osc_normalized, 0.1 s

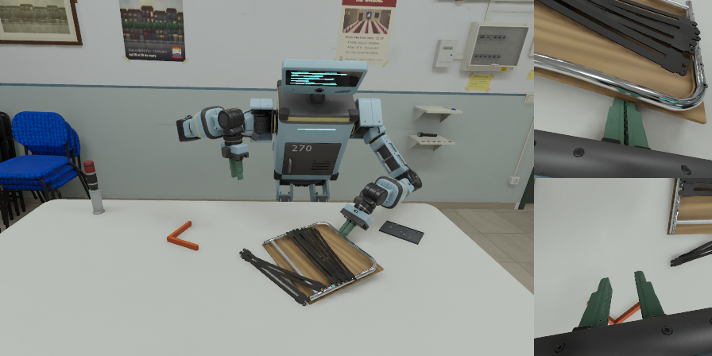R 448 -336 227, 5 9 -99, 80 59 9, 30. L 536 51 21, 35 -65 -68, -87 -49 2, 2. Base. Camera 1504 -263 654, -92 3 -38, 3 100 2

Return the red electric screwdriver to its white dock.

[-0.004, 0.144, -0.027, 0.000, -0.013, 0.126, 0.45, 0.000, 0.000, 0.000, 0.000, 0.000, 0.000, 1.00, 0.000, 0.000, 0.000]
